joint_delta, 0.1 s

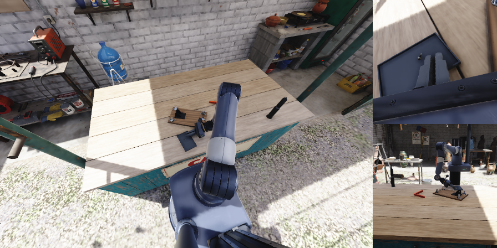R joints 32 84 80 61 70 16, 455 -29 781, 14 88 -45, 99 -16 0, 6. Torso joints 590. Base. Camera 10 130 1604, 54 -18 -82, -31 -95 0

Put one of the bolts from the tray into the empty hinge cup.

R489464515497498519494 B500500500
